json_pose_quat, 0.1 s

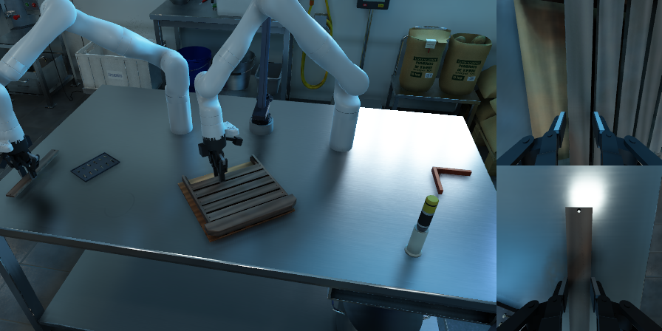R 492 -742 46, 0 1 -100, -1 -100 -1, 30. L 387 -82 56, 16 12 -98, 78 59 20, 38. Camera 1415 219 914, -78 -15 -61, -19 98 0
{"right": {"position": [0.492, -0.742, 0.046], "rotation": [0.003, -1.000, 0.005, 0.001], "gripper": 0.030}, "left": {"position": [0.387, -0.082, 0.056], "rotation": [0.048, 0.442, 0.891, 0.089], "gripper": 0.038}}

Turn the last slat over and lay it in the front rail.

{"right": {"position": [0.494, -0.732, 0.082], "rotation": [0.024, -0.999, 0.027, 0.005], "gripper": 0.021}, "left": {"position": [0.387, -0.082, 0.062]}}
